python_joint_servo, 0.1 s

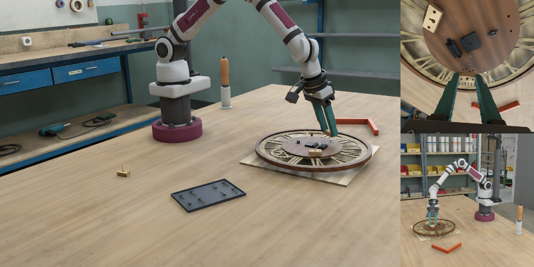R joints -5 46 92 21 42 -94, 483 122 67, 16 33 -93, -89 45 1, 30. Camera 939 -892 428, -65 69 -31, 74 67 -6
arm.servo_j([-0.093, 0.796, 1.598, 0.375, 0.731, -1.644])
arm.gripper.move(0.030)

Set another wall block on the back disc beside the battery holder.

arm.servo_j([-0.102, 0.811, 1.604, 0.397, 0.701, -1.663])
arm.gripper.move(0.000)
